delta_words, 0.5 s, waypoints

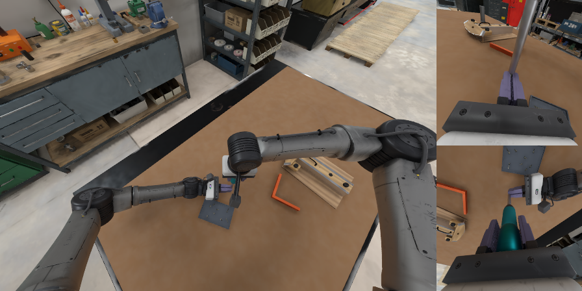R 59 479 162, 0 100 1, -100 0 -1, 34. L 48 676 164, 99 13 0, 0 0 -100, 2. Base. Head 0 60. Camera 751, 0 87 50, 100 0 0

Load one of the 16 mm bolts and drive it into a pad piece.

R down 8 away 1 tipaway 0 close 34 L away 1 close 2 B500500500 E503499
